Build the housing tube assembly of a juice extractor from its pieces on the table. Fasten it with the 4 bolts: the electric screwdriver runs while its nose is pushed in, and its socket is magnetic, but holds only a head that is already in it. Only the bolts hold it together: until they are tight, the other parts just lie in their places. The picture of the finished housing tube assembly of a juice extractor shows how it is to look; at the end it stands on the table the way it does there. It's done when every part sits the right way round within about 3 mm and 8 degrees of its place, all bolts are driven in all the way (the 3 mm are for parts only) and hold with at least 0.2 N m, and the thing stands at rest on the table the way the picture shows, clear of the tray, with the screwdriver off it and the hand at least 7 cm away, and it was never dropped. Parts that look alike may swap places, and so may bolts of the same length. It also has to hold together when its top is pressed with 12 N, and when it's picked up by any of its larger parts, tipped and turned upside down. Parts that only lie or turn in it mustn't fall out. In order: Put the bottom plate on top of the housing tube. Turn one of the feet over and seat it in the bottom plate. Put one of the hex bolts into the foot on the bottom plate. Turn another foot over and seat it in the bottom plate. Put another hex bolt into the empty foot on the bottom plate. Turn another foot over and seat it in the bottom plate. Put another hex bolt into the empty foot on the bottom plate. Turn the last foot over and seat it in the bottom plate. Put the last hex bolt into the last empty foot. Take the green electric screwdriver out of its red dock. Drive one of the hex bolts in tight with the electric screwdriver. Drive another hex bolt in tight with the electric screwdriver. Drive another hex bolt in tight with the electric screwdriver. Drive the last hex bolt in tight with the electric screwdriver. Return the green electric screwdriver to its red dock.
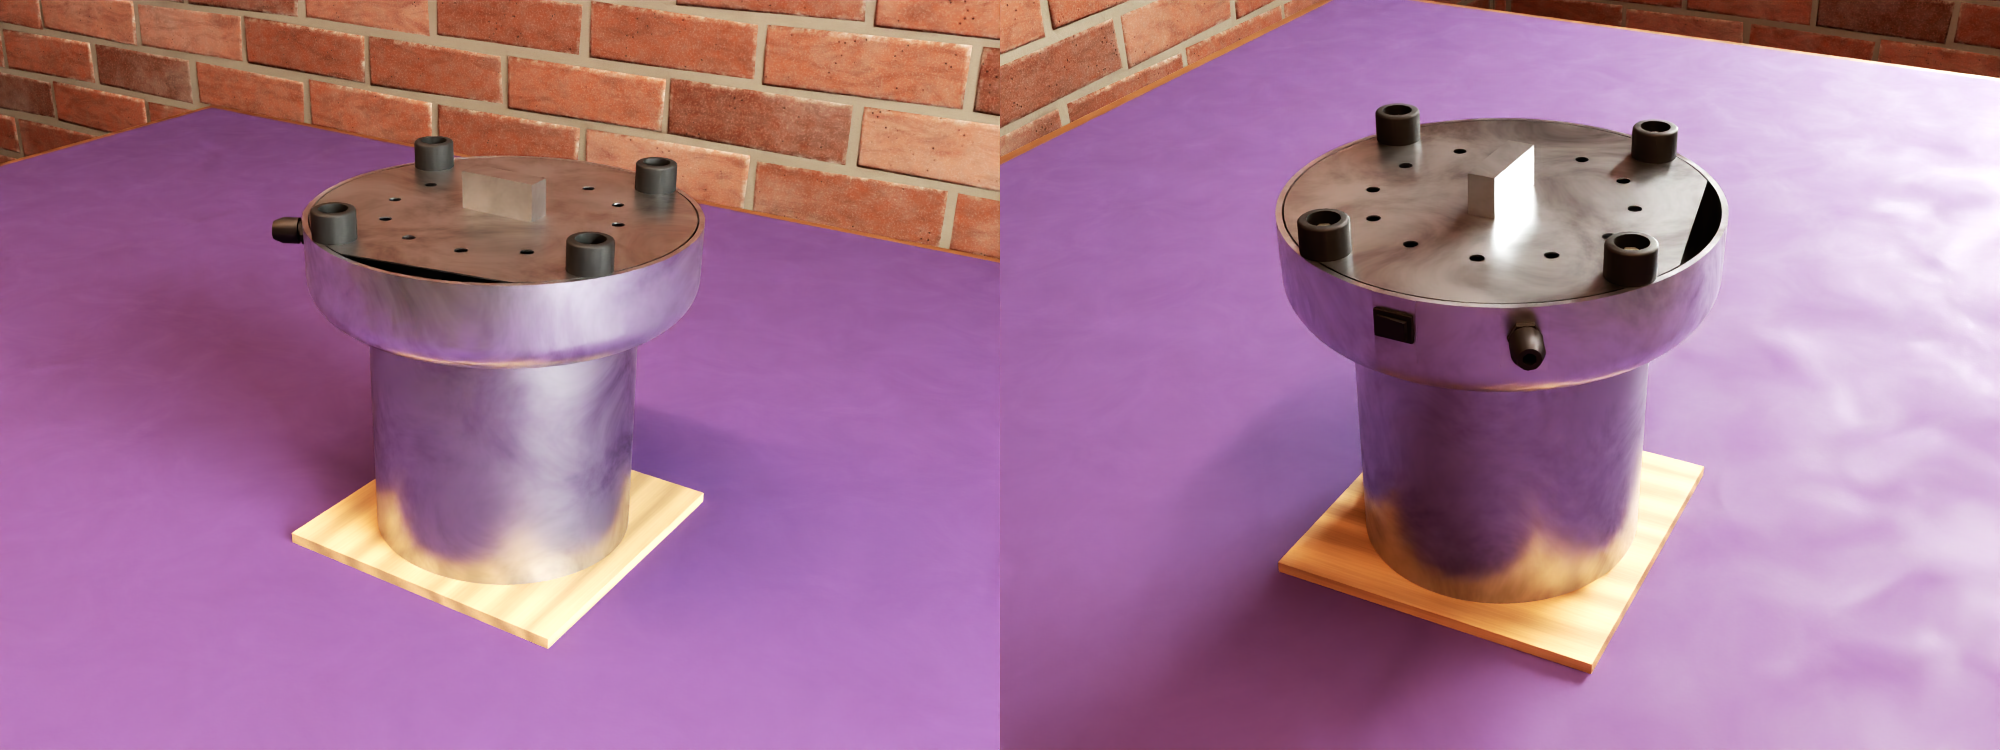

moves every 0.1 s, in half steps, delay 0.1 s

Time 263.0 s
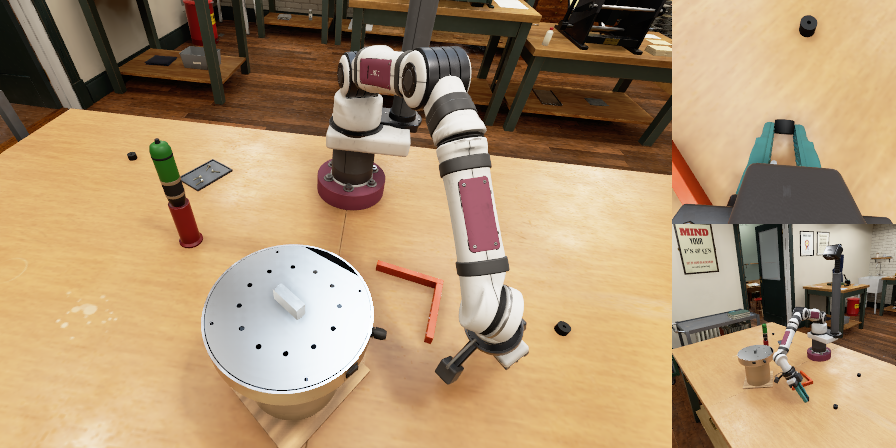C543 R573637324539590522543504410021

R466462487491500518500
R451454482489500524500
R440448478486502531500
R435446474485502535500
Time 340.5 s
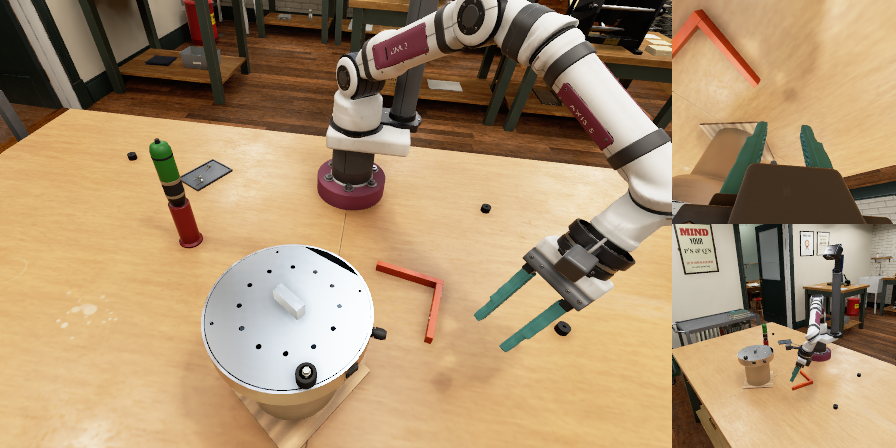C543 R559609316456589488545510411037

R584540531520492465506
R584540531518492464500
R584538533518492464500
R583538535518492464497
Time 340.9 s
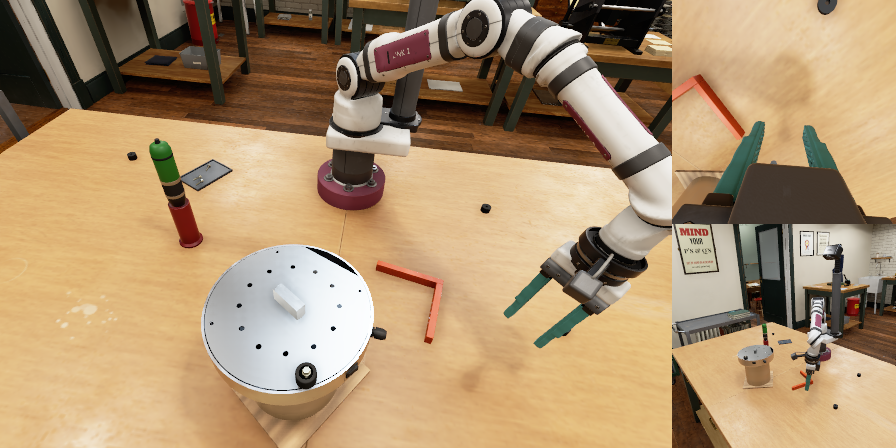C543 R576617323479598498553509416043

R582538537518490464500
R581538534518490464500
R580538532518492464500
R572532529516494468500
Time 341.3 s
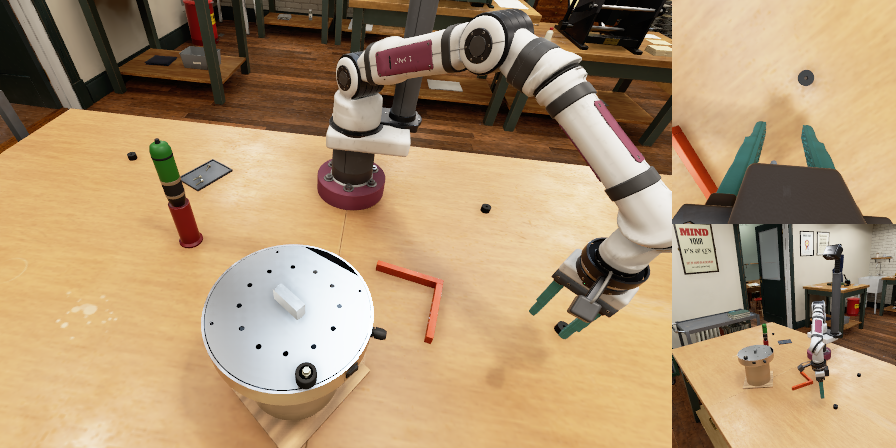C543 R595626331505599511561506421040

R564526528514494473500
R548520520510494478500
R530516511507496486500
R514510503
